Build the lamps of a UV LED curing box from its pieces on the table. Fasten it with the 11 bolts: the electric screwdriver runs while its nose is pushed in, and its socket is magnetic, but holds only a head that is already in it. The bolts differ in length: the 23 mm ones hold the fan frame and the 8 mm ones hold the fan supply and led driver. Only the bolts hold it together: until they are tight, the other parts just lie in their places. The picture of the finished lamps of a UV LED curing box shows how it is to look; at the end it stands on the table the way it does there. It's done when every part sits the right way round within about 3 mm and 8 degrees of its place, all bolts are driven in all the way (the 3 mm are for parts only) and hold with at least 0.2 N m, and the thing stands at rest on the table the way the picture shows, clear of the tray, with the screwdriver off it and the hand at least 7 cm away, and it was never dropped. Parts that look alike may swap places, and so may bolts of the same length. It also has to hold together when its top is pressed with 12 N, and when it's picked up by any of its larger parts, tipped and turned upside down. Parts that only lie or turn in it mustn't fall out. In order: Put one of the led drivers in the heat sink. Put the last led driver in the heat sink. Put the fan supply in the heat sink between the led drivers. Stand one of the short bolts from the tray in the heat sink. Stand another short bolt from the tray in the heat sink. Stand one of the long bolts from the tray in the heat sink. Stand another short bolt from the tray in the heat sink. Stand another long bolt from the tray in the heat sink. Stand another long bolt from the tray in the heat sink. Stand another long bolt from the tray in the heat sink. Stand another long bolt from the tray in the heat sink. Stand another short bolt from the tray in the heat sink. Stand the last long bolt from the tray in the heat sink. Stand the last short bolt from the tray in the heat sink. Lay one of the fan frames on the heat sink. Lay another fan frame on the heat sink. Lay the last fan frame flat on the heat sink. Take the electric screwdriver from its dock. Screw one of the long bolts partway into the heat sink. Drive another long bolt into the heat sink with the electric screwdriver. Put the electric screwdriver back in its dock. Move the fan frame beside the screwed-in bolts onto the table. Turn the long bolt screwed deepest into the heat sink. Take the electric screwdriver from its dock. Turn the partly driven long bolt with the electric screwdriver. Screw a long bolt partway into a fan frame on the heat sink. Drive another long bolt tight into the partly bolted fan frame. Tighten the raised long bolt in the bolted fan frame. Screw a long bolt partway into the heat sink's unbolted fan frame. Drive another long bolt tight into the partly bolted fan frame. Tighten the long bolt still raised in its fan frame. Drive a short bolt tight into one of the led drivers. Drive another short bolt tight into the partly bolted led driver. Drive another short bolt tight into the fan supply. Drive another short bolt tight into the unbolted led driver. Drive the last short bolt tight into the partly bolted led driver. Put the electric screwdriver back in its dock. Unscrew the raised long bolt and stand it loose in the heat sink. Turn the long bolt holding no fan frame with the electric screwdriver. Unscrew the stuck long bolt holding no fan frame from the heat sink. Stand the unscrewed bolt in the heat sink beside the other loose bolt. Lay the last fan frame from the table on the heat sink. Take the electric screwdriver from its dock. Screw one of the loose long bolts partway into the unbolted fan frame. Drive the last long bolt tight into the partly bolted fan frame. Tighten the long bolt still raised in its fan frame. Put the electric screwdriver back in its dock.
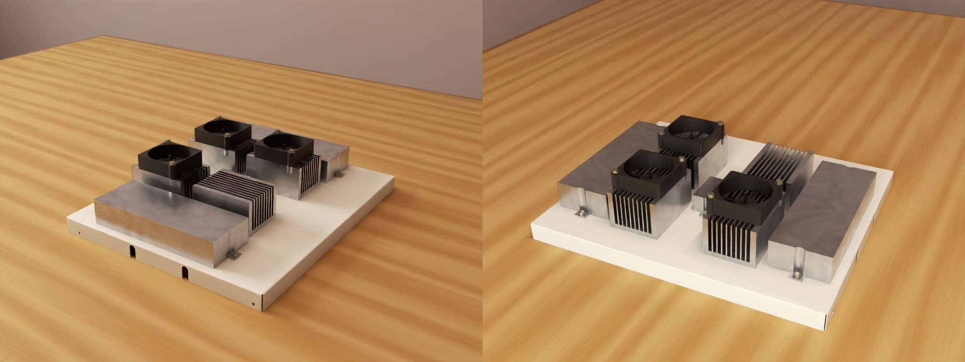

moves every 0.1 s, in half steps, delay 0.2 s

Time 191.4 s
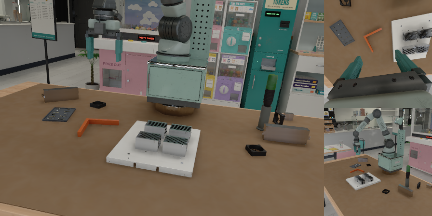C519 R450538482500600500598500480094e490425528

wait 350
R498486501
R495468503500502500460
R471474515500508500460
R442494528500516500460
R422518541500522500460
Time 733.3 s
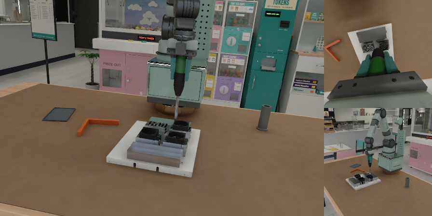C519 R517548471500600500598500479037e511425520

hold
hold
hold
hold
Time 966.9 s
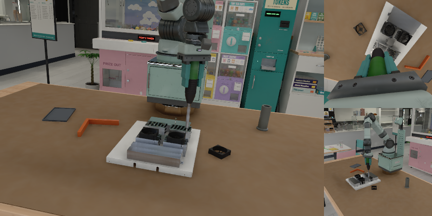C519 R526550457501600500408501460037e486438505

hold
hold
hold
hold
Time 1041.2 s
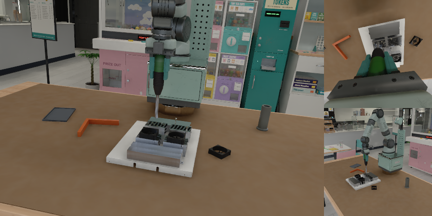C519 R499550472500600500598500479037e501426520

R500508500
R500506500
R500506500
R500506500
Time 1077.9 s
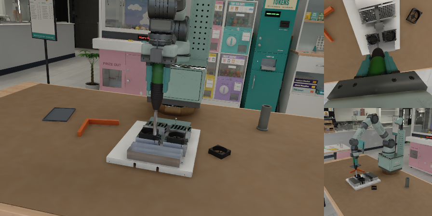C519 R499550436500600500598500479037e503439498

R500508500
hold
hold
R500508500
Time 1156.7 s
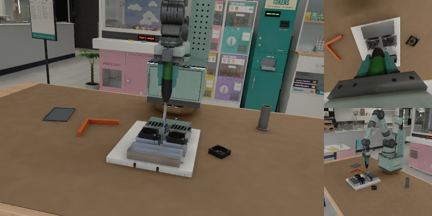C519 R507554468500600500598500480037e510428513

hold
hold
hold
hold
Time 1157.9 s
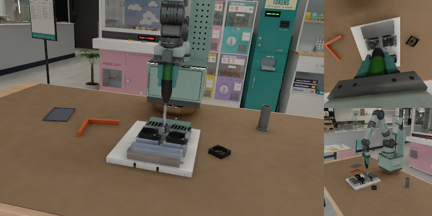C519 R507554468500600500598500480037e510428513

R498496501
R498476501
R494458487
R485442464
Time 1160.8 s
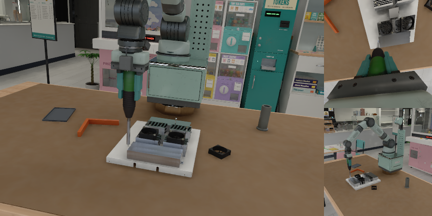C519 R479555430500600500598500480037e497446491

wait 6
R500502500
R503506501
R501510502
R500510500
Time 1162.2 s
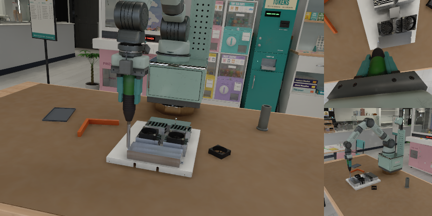C519 R479558430500600500598500480037e497447490

R500508500
R500508500
R500508500
R501508502
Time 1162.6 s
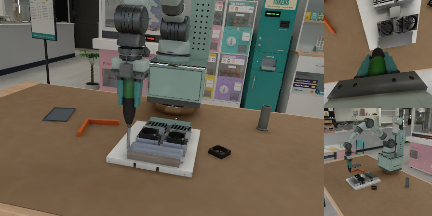C519 R479561430500600500598500480037e496449489

R500498500
hold
hold
R500498500
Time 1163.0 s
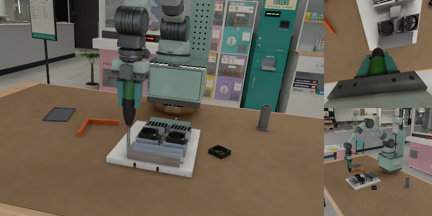C519 R479561430500600501598500480037e496449489

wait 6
R503500501
hold
R504500499499500498500
R503500498499500498500
hold
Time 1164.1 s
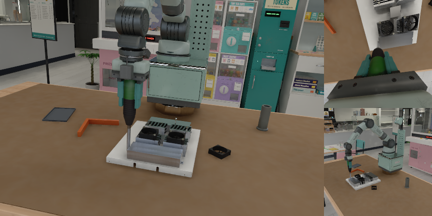C519 R480561430500600500598500480037e497449489

R502498499
hold
R500498500
R498500501
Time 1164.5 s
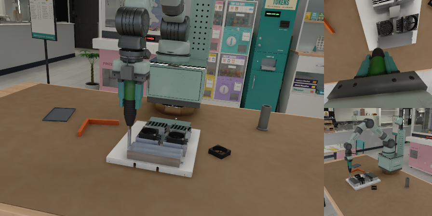C519 R480562430500600500598500480037e497449488

hold
R498500501
R500500500
R500500500
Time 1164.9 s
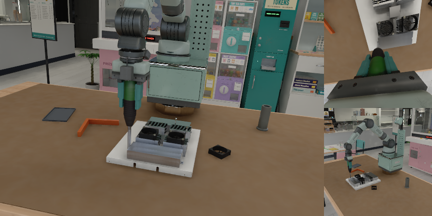C519 R480562430500600500598500480037e496449488

R500500500
R500500500
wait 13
R500504500
R500506500
R500506500
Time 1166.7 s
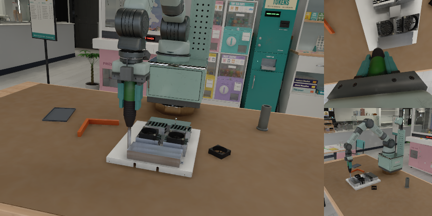C519 R480563430500600500598500480037e496449488

hold
R500506500
hold
R500506500
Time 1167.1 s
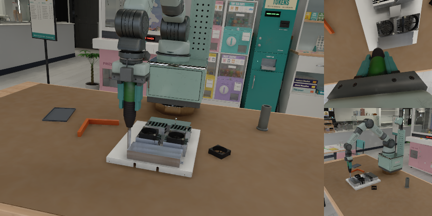C519 R480563430500600500598500480037e496450488

R501506502
hold
hold
hold
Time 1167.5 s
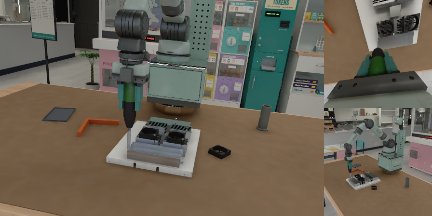C519 R480563430500600500598500480037e496450488

hold
hold
R500506500
hold
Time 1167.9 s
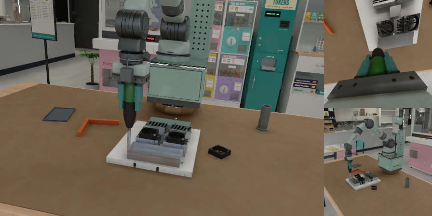C519 R480563430500600500598500480037e496450488

R499506503
R499508503
hold
hold
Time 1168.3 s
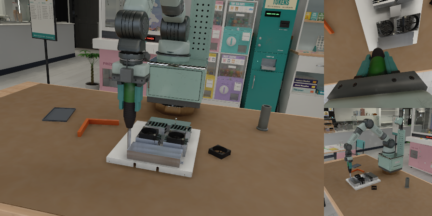C519 R480564430500600500598500480037e496450488

hold
hold
R501508502
hold
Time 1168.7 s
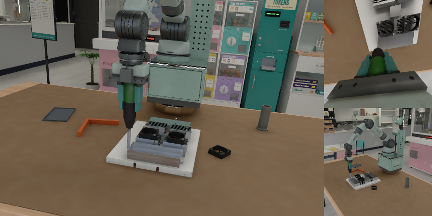C519 R480564430500600500598500480037e496450488

hold
hold
R500508500
hold
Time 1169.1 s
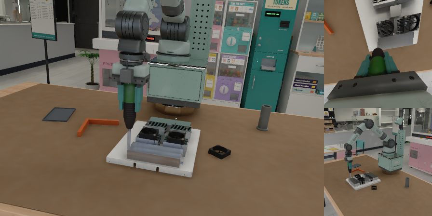C519 R480564430500600500598500480037e496450488

hold
hold
R501508502
hold
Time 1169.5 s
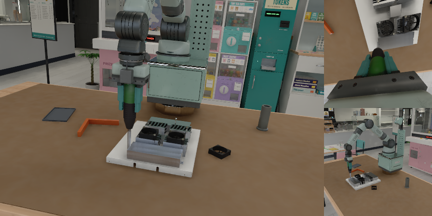C519 R480564430500600500598500480037e496450487

hold
hold
hold
hold
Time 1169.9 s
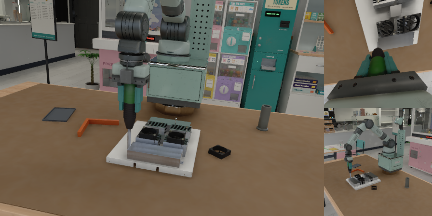C519 R480564430500600500598500480037e496450487

R499508503
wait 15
R500504500
R501488502
R501466502
R504440502
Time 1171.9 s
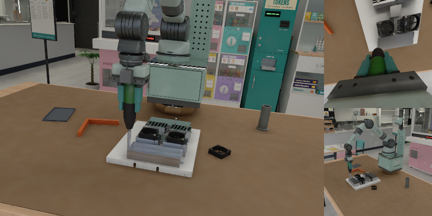C519 R480564430500600500598500480037e496450488

R507418507
R516412530
R522422557
R530438576
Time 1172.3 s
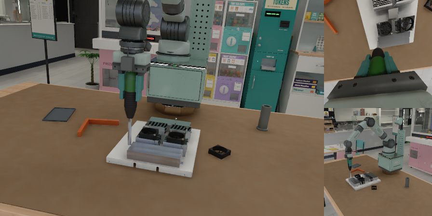C519 R481551431500600500598500480037e499441496

R538454588
R540472591
R538486591
R532500582
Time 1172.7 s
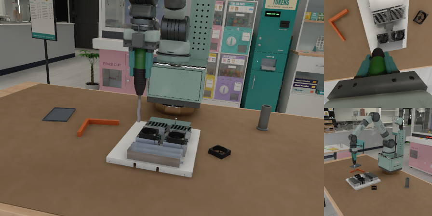C519 R488540447500600500598500479037e504429511

R526510570
R516522545
R509524523
R505518507
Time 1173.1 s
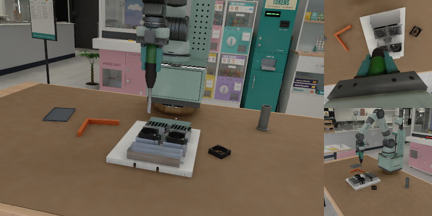C519 R494541463500600500598500480037e507425520

R502508499
R499504498
R498502501
R498504501
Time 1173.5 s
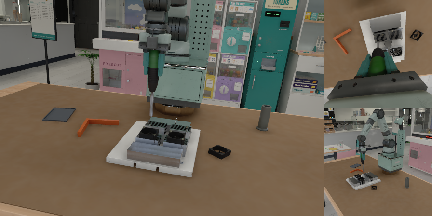C519 R494545465500600500598500480037e506426518

R500504500
hold
hold
hold
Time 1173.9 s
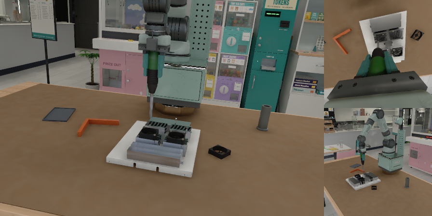C519 R494546465500600500598500479037e506426518

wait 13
R500500500
R502508499
R502516499
R500518500
R498518501
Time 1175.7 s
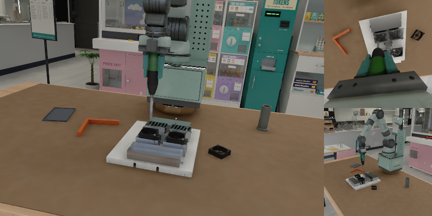C519 R494548464500600500598500480037e506427516

R498516501
R500514500
R502508499
R501506497
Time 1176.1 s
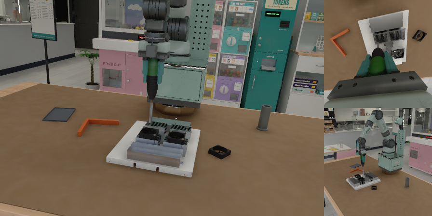C519 R494552465500600500598500480037e505428513

R502506499
R500506500
R501508502
R500510500
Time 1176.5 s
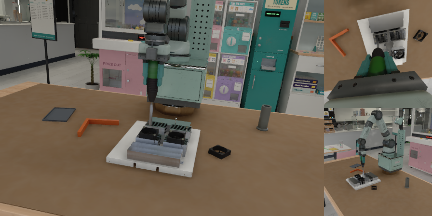C519 R494553464500600500598500480037e505429512

R500510500
R500510500
hold
hold
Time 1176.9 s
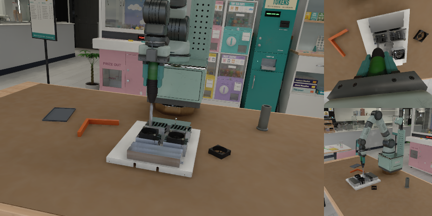C519 R494554464500600500598500480037e505430511

hold
hold
hold
hold
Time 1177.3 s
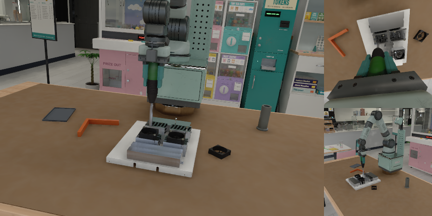C519 R494554464500600500598500480037e505430511

hold
hold
hold
hold
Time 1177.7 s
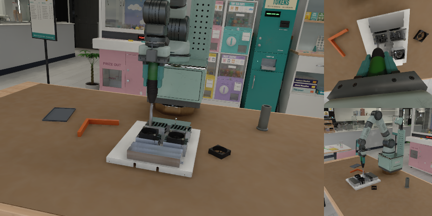C519 R495554464500600500598500480037e505430511

hold
hold
R499496503
R499480503
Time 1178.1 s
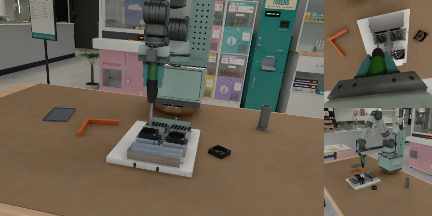C519 R495554464500600500598500480037e505430511

R503462491
R510448472
R520444445
R531456425
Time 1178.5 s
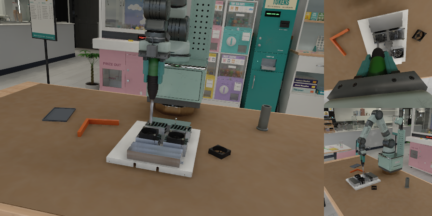C519 R495548462500600500598500480037e506428515

R542470413
R548478411
R554488412
R558498414
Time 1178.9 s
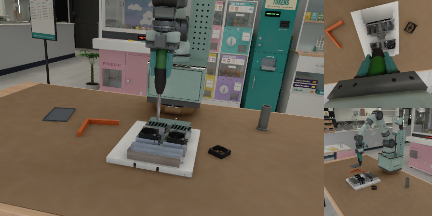C519 R503541446500600501598500479037e509431508

R558510419
R560522421
R550534435
R539542451
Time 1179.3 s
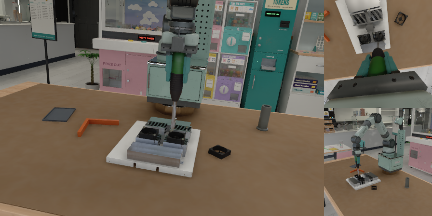C519 R515543429500600500598500480037e514439496

R525542469
R514538485
R505528497
R502514499
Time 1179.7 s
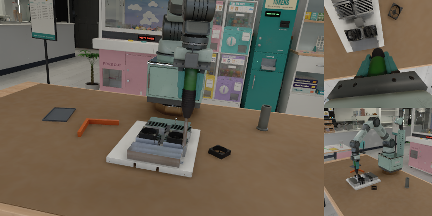C519 R521551421500600500598500480037e517447488

R502504499
R500504500
R498506501
R499504498
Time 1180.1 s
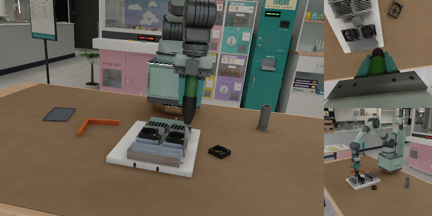C519 R522554421500600500598500480037e517448487

R499502498
hold
hold
hold
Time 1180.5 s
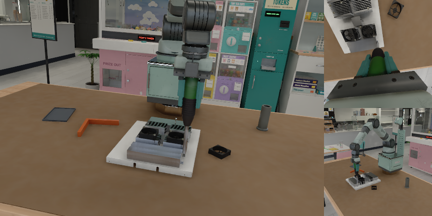C519 R521555421500600500598500480037e517448487

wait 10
R500500500
R500504500
R500508500
R500510500
R500510500
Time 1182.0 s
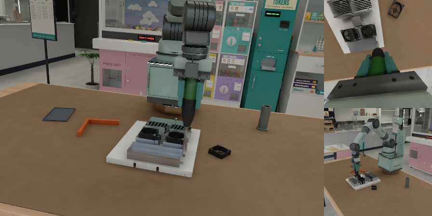C519 R521556421500600500598500480037e517449486

R500508500
R500508500
R500508500
R500510500
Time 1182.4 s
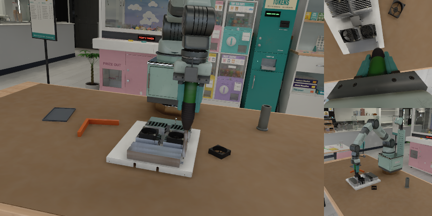C519 R521558421500600500598500480037e517450485

R500508500
R501508502
R500506500
R500508500
